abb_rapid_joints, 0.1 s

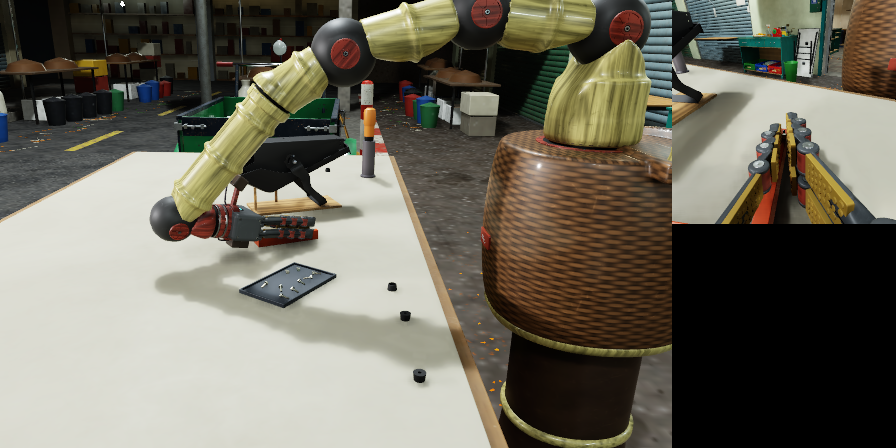R joints -4 84 11 44 -33 112 -21, 556 -99 33, -80 -56 -22, -58 82 0, 6. Torso joints 255. Base. Camera 467 991 400, 2 -95 -31, -100 -2 1
MoveAbsJ [-4.3,84.1,11.5,43.6,-32.5,111.7,-21.3], vmax, fine, tool0;
g_MoveTo 5.7;
Set_torso [255.0];
Set_base [0.0,0.0,0.0];

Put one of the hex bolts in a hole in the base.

MoveAbsJ [-4.2,83.5,11.7,44.1,-32.5,111.5,-21.3], vmax, fine, tool0;
g_MoveTo 0.0;
